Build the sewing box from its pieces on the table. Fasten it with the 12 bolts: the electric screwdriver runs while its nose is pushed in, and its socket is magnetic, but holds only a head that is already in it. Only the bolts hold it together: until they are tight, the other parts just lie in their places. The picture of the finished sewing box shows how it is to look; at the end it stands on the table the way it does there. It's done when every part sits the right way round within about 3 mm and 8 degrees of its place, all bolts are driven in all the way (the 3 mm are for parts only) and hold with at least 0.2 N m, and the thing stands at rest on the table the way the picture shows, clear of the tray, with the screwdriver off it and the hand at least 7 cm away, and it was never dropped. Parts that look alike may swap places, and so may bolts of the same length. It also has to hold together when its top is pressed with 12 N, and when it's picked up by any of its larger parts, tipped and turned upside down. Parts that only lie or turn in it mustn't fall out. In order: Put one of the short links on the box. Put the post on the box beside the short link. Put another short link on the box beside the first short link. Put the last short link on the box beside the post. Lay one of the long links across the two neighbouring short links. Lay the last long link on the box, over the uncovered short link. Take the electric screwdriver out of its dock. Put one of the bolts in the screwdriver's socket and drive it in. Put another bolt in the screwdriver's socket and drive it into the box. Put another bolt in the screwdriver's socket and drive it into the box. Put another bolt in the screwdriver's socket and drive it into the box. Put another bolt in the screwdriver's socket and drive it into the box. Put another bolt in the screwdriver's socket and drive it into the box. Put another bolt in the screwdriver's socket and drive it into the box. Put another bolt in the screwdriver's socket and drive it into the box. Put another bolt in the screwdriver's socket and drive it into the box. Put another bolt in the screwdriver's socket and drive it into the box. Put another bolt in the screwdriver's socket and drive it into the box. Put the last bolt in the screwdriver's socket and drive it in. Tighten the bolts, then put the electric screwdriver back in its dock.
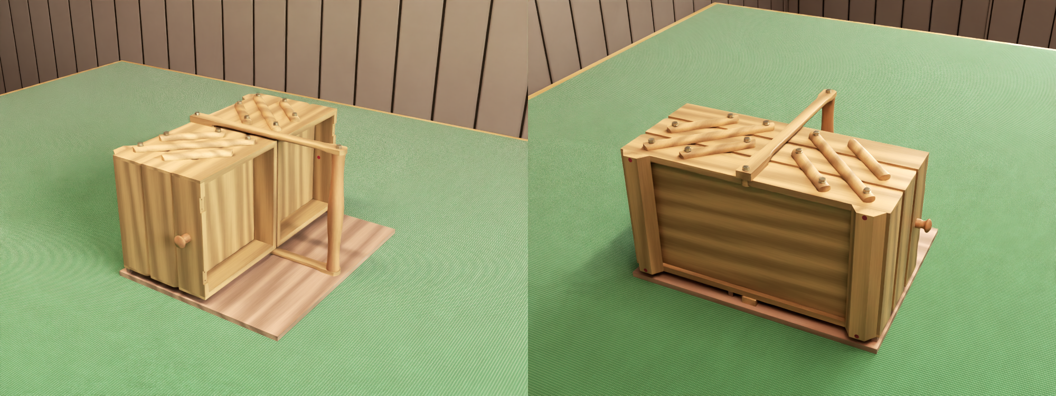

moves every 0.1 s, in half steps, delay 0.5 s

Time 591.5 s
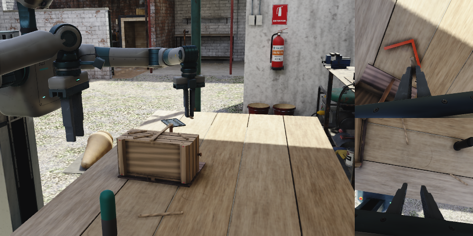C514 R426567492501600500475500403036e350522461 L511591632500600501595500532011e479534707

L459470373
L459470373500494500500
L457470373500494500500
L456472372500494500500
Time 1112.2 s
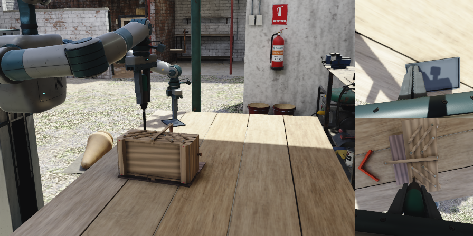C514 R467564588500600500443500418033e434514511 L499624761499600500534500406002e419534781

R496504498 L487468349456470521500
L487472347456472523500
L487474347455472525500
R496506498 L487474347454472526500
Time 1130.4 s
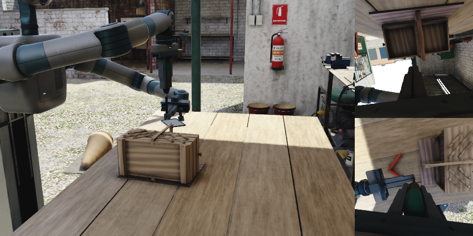C514 R488557623500600500443500418033e447504550 L488588622473508404596501473002e448569748

R498492499
R498488499
R496488498
R496490498
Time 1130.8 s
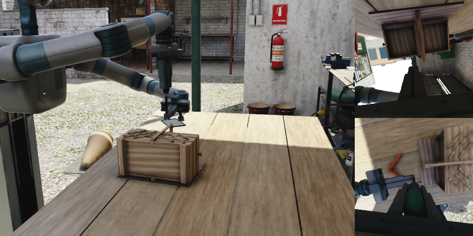C514 R488557623500600500443500418033e447504549 L488587622473507404596501473002e448569748

hold
hold
hold
hold
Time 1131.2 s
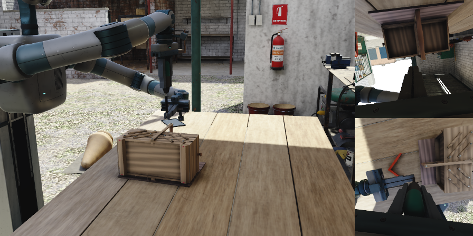C514 R488556623500600500443500418033e447503550 L488587622473507404596500473002e448569748

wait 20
R496486498
R496474498
R496472498
R496480498
hold
hold
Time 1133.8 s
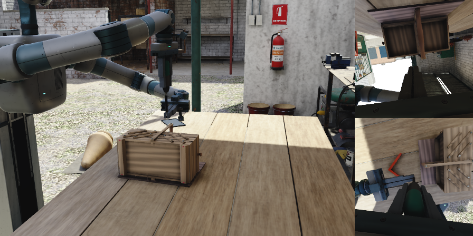C514 R488555623500600500443500418033e447503550 L488587622473506404596501473002e448570748

hold
hold
hold
hold
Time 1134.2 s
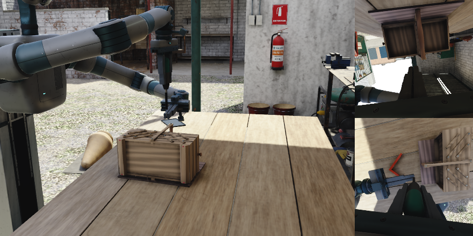C514 R488552623501600500443500418033e446501550 L488587622473507404596501473002e448570748

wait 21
R496500500
R496506500
R496512500
R496514498
R496514498
R496514498
R498516499e502506501
R498516499
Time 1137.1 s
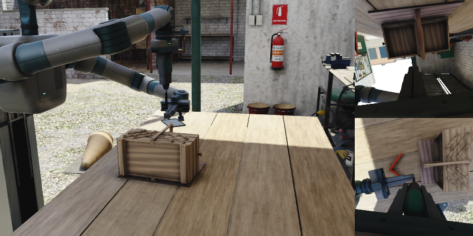C514 R488553623500600500443500418033e447502550 L488587622473507404596501473002e448570748

R496514498
R497512496
R497510496
R499508497
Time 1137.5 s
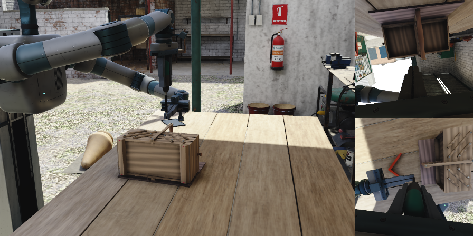C514 R488556623501600500443500418033e447503549 L488587622473507404596501473002e448569748

R498506499
R496506503
R495506502
R494506499
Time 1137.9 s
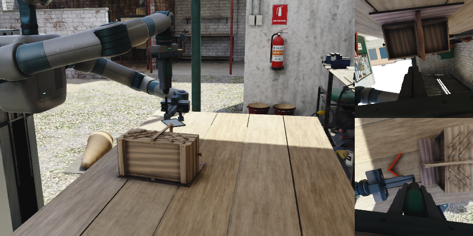C514 R488558623500600500443500418033e447503549 L488588622473508404596501473002e448569748

R495502497
R497498496
R497494496
R496490498
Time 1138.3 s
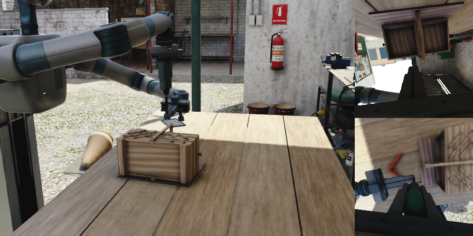C514 R488558623500600500443500418033e447503550 L488588622473508404596501473002e448569748

hold
hold
R496498498
hold
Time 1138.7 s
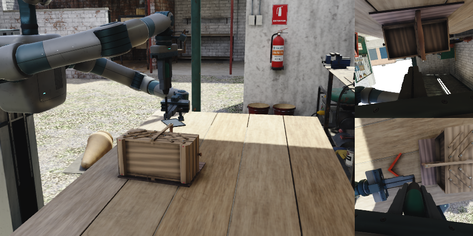C514 R488558623501600500443500418033e447503549 L488587622473508404596500473002e448569748

hold
hold
hold
hold
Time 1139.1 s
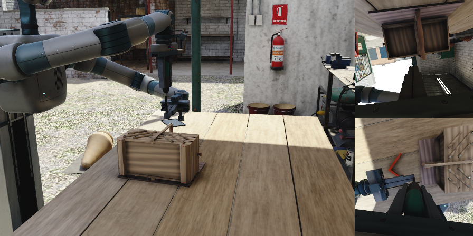C514 R488557623501600500443500418033e447502549 L488587622473507404596500473001e448569748

hold
hold
hold
hold
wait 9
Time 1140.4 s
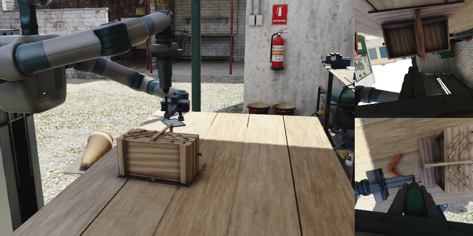C514 R488557623501600500443500418033e447503549 L488587622473507404596501473001e448569748

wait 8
L498498499500500500514
L498498499500500500508
hold
L496498498
hold
R496494498 L498498504
R496490498 L501496512
R488480488 L504496524
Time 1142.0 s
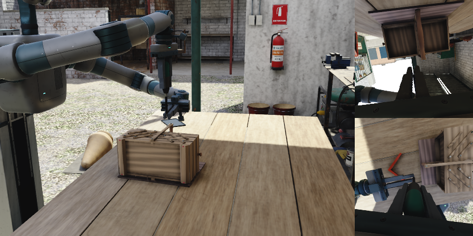C514 R488557623501600500443500418033e447503549 L488587622473507404596501473007e448569748

R476468473 L507496537
R456470445 L500494540508502488500
R435478419 L493488541516504472500
R418492398 L483480545526508450500
R410498387 L478474554536514435500
R407502386 L476470564543520425500
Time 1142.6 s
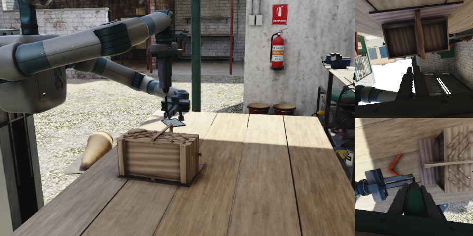C514 R487556622500600500443500418033e446502548 L489587625473507404596501473007e447569750

R406502388 L477468571546526423500
R407502388 L477468575546532423500
R411504390 L476466577548538423500
R425514408501500503500e443516408 L476466577550544429500
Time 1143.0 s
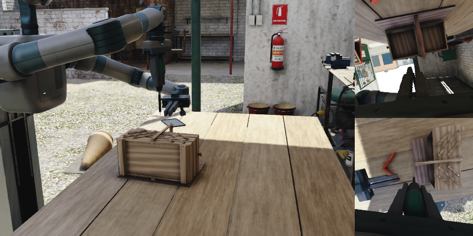C514 R476553608502600500443501418033e441501531 L487585633473524407594484469007e445560756

R444524433 L477462575553548432500e513430502
R467524462 L476462577553554437500
R484514483 L477460580555558442500
L477462580556562449500
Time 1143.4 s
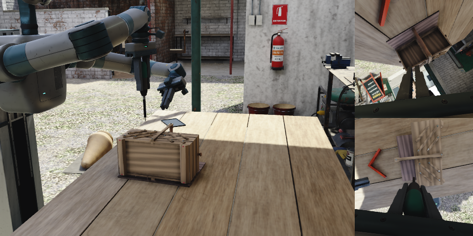C514 R464554592502600500443501418033e432503512 L484581643476553419577459451007e444545763

L477458580558564455500
L478456578559566460500
L478454578559566466500
L480458568552560474500e535456464
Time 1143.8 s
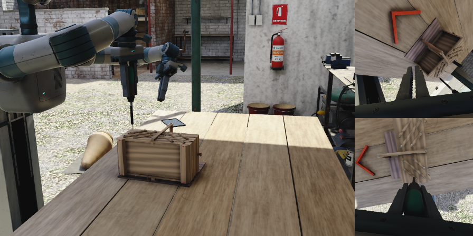C514 R455557582501600501443501418033e427505503 L481575656484581443543454422007e445534763

Re499506502 L484466557544548483500e527456471
L488476534529532492500
R496498498 L491488518517518497500
hold
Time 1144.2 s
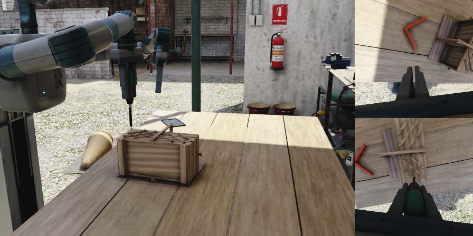C514 R455558581500600500443500418033e426505502 L478568671494598480497480402007e450527759

hold
hold
hold
hold
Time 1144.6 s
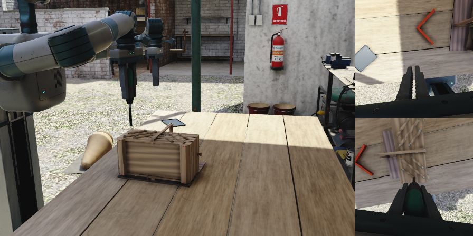C514 R455558581500600501443501418033e426506503 L476563678500600499475499403007e453521756

hold
hold
hold
hold
hold
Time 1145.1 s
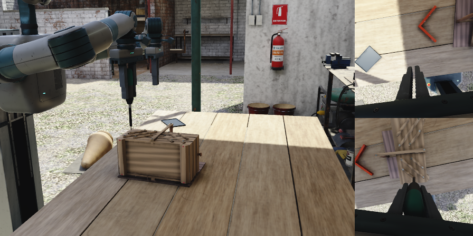C514 R455558581500600500443501418033e426506502 L476563678499600501473501404007e454521756

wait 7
R496500500
R493504501
R490506502
R490506502
hold
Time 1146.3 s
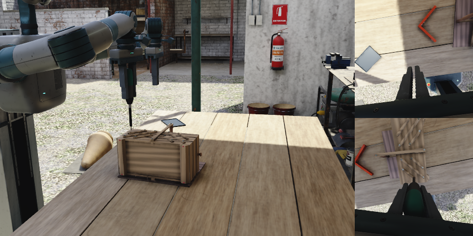C514 R455558581500600501443501418033e426506502 L476563678499600501473501404007e454521755

hold
hold
hold
hold
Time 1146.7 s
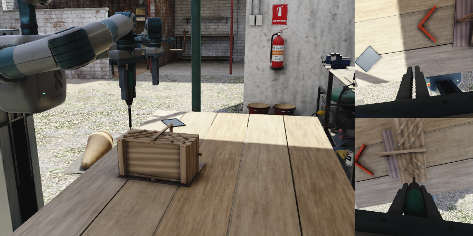C514 R454559582500600501443501418033e426506502 L476563678499600501473501404007e454521755

hold
hold
hold
hold
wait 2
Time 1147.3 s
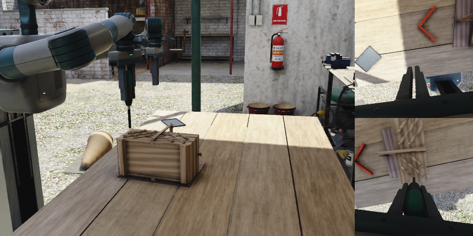C514 R454559582500600501443501418033e427506502 L476563678499600501473501404007e454521755

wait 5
R496500498
R496502500
R496506500
R496506500
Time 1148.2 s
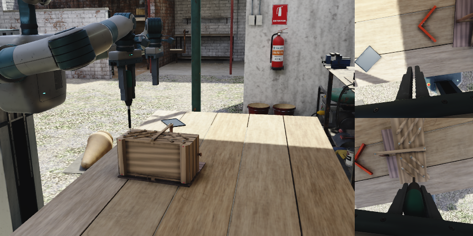C514 R454559582500600501443501418033e427506502 L476563678499600501473501404007e454521755

R496504498
R497504496
R499502497
R498504499
hold
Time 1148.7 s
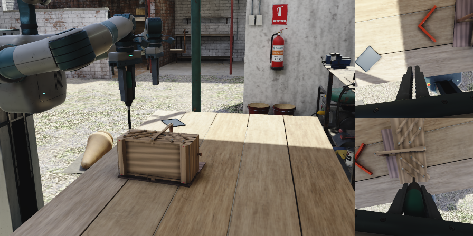C514 R454560582500600501443501418033e427507502 L476563678499600501473501404007e454521755

R496504498
R496502498
R496504498
hold
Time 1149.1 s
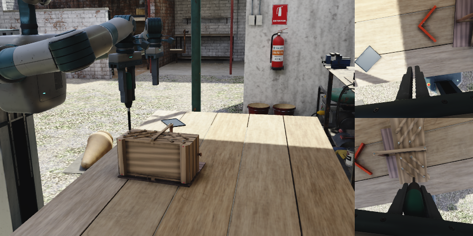C514 R454561582500600501443501418033e427508502 L476563678499600501473501404007e454521755

hold
hold
hold
hold
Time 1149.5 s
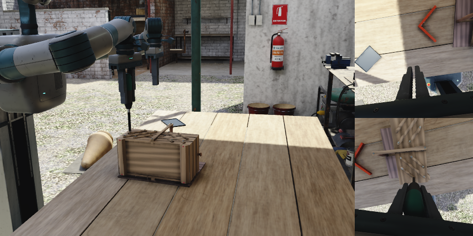C514 R453562582500600501443501418033e427508502 L476563678499600501473501404007e454521755

hold
Re514552507
hold
hold
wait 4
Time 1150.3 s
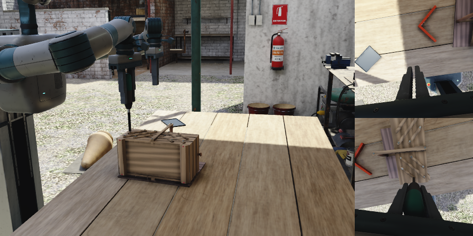C514 R453562582500600501443501418033e428513503 L476563678499600501474501404007e454521756

hold
hold
hold
hold
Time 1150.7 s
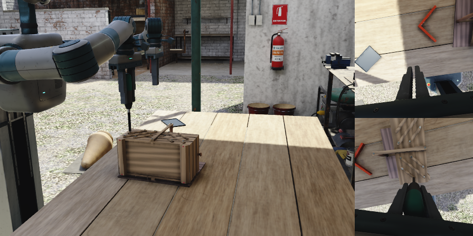C514 R454562582500600501443501418033e428515503 L476563678499600501473501404007e454520756

R496504498
hold
hold
R498504499
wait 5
Re504518502
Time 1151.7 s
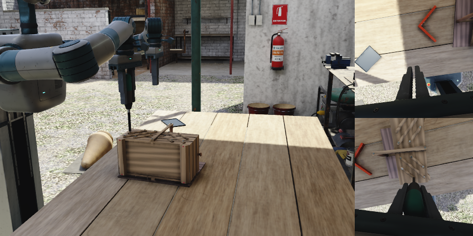C514 R453563582500600501442501418033e428515503 L476563678499600501473501404007e454520756

R497504496
hold
R496506498
hold
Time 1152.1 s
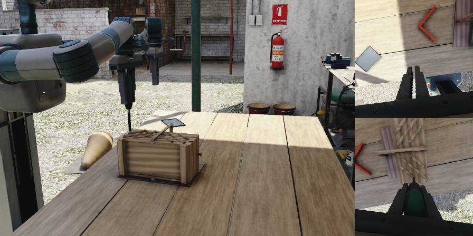C514 R454563582500600500443500418033e429515503 L476563678499600501473501404007e454520756

hold
hold
hold
R496506498
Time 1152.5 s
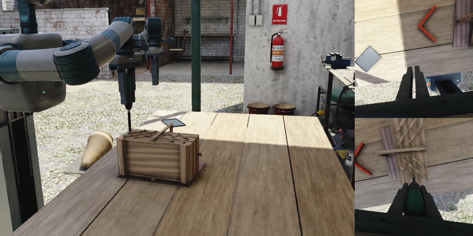C514 R454563582500600501443501418033e429517503 L476563678499600501473501404007e454520756

hold
hold
hold
hold
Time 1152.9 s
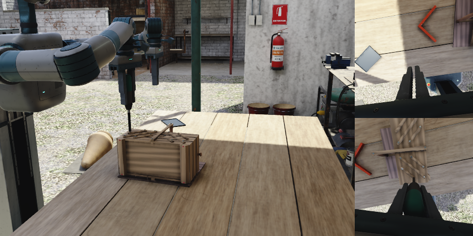C514 R453563582500600501443501418033e429517503 L476563678499600501473501404007e454520756

hold
R499506497
hold
hold
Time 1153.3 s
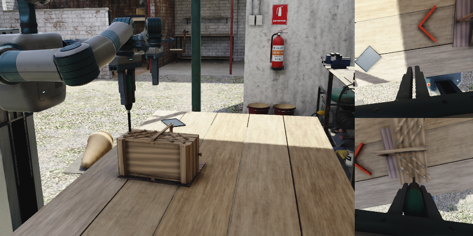C514 R453563582500600501443501418033e429517503 L476563678499600501473501404007e454520756

hold
hold
R496506498
hold
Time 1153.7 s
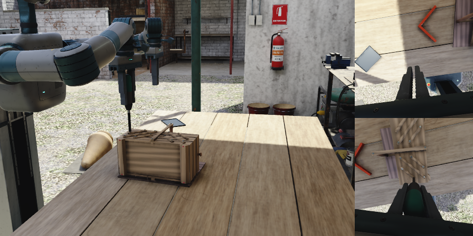C514 R454563582500600501443501418033e429517503 L476563678499600501473501404007e454520756

hold
hold
hold
hold
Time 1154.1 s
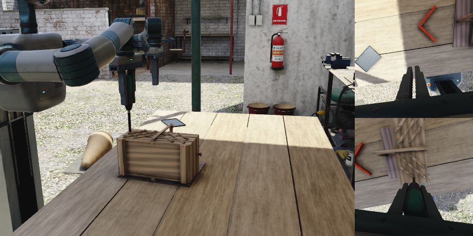C514 R454564582500600501443501418033e429517503 L476563678499600501473501404007e454520756

hold
R496506498
hold
hold
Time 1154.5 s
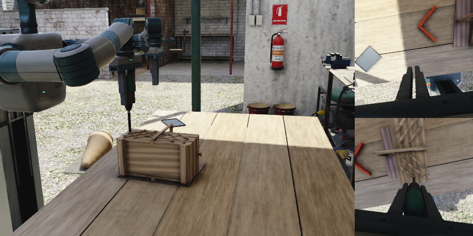C514 R454564582500600501443501418033e429517503 L476563678499600501473501404007e454520756

hold
hold
R498506499
hold
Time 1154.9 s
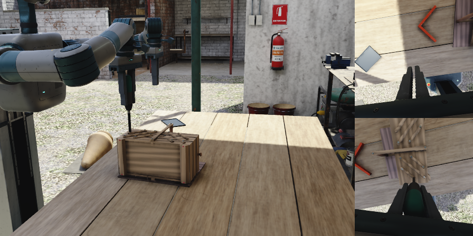C514 R454564582500600501443501418033e429517503 L476563678499600501473501404007e454520756

hold
hold
R497506496
hold
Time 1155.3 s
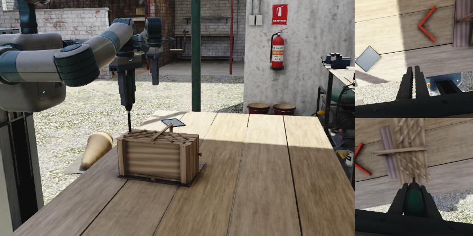C514 R453564582500600501443501418033e429517503 L476563678499600501473501404007e454520756

hold
hold
hold
R496506498
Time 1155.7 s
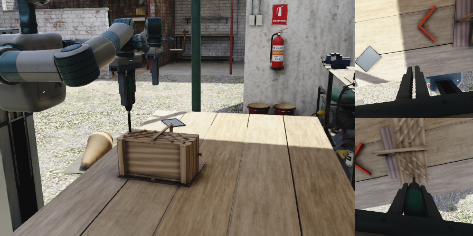C514 R454564582500600500443500418033e429518503 L476563678499600501473501404007e454520756

hold
hold
hold
hold
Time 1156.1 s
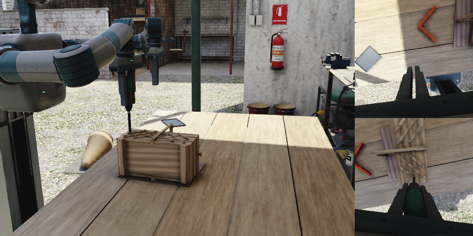C514 R454564582500600501443501418033e429518503 L476563678499600501473501404007e454520756

R498506499
hold
hold
hold
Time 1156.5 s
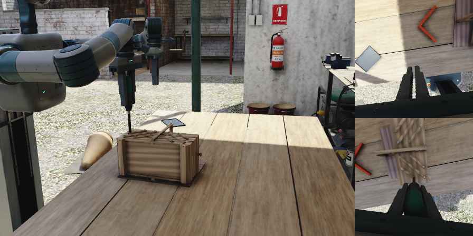C514 R453564582500600501443501418033e429518503 L476563678499600501473501404007e454520756

R496506498
hold
hold
hold
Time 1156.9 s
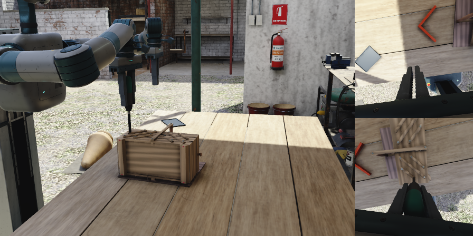C514 R454564582500600501443501418033e429518503 L476563678499600501473501404007e454520756

hold
hold
hold
hold
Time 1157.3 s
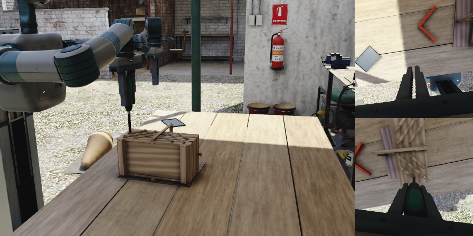C514 R454565582500600501443501418033e429518503 L476563678499600501473501404007e454520756

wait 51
R496496498e498492499
R496476498e495464497
R496468498e492446498
R496476500e492450498
R496490500
Re496484498
R498500499
hold
